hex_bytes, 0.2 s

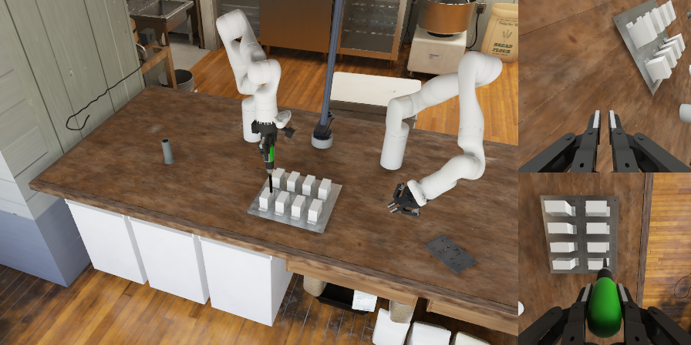R 8 906 1247, 3 100 -1, -38 0 -93, 34. L 461 1088 1148, -51 81 30, -38 -53 76, 11. Camera 1190, -2 62 78, 100 3 0

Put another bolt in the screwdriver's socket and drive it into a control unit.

72089B89E8187C67FBB687CF7617A88787CE558D60
